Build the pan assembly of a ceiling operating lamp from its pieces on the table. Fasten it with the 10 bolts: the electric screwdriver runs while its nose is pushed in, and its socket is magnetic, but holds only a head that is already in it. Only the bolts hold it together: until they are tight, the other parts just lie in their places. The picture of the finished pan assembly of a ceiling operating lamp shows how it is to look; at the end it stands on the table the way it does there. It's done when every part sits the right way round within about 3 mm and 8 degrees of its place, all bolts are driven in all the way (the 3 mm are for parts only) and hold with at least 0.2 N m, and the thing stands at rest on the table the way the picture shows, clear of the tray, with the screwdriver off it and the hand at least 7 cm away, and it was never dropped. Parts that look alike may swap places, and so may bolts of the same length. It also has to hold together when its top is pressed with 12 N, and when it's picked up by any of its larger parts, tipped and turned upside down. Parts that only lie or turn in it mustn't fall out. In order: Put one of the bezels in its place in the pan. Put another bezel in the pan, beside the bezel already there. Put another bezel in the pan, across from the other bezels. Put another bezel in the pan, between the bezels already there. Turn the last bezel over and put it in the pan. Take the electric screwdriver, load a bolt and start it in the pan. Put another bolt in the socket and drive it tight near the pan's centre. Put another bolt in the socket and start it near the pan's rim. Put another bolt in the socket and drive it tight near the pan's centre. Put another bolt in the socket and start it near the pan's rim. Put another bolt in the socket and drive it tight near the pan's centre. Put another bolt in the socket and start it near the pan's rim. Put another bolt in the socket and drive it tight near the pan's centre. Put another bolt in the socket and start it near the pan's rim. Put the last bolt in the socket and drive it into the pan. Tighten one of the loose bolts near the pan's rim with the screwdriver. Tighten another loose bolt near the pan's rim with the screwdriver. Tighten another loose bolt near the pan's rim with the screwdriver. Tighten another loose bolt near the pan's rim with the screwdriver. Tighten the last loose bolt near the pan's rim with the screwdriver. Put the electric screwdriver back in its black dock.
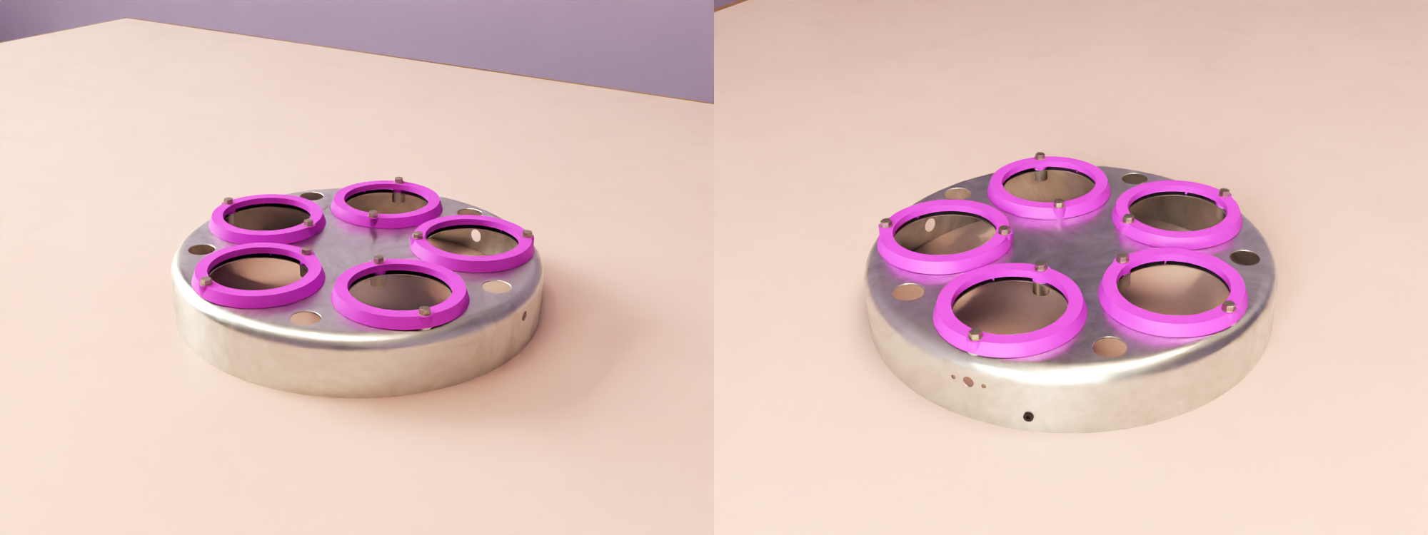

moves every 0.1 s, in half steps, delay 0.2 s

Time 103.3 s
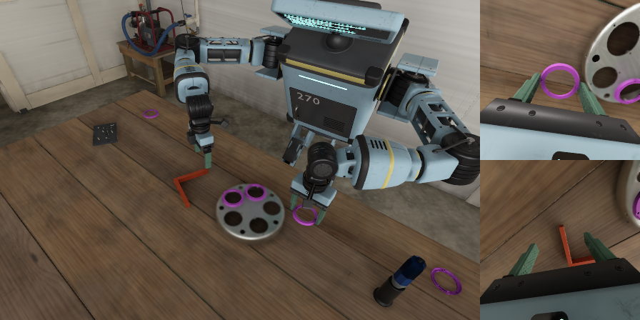C541 R469659433501600499545499411090e452589507 L552658370502600500424501565074e627593365

R437500583500530500500 L408496488500544500500
R437500585500530500500 L421504492499536502500
R437502585502530501500 L442514493498528501500
R437502583502530501500 L461524492498518501500
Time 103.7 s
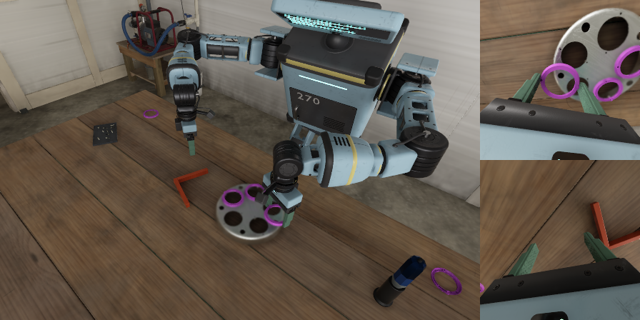C541 R456660451501600499524499403090e452590527 L530656368502600500451501587074e606594371

R437502583500530500500 L477528494499510502500
R437504583500530500500 L490528497
R437504583500530500500 L498524499500502500500
R438502581502530501500 L500518500
